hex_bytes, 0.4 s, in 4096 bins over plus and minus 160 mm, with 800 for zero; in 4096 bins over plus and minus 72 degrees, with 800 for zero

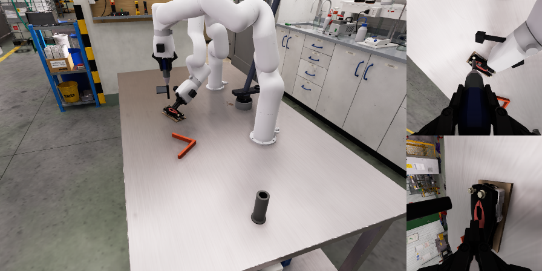R -148 586 1166, -61 59 -53, 45 81 39, 0. L -194 379 1200, 1 100 1, 98 0 -20, 34. Camera 645, 0 56 83, 100 0 0

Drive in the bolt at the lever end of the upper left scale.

8008007FF800800800FFF80C7F58907FE7FC806FFF
